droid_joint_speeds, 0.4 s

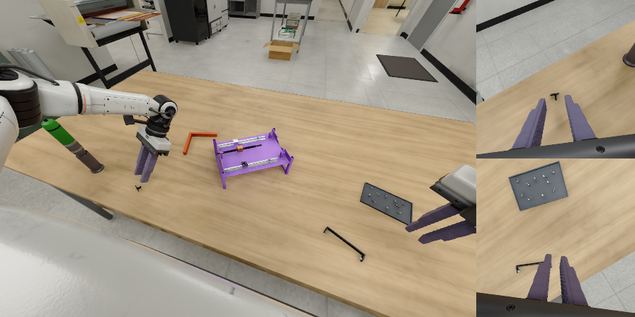R joints 86 73 -84 120 90 -93 89, 381 -329 149, 0 0 -100, -67 -74 0, 17. L joints 93 51 -124 78 -81 100 -1, 353 456 52, -58 27 -77, 42 91 0, 35. Torso joints 334. Base. Head 18 50. Camera 143 24 539, 61 20 -76, 32 -95 0

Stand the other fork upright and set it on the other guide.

[-0.01, 0.00, -0.01, 0.00, -0.01, 0.02, 0.00, 0.87, -0.08, 0.06, -0.08, 0.08, -0.04, -0.16, 0.03, 0.72, 0.006, 0.000, 0.000, 0.000, 0.00, 0.00]
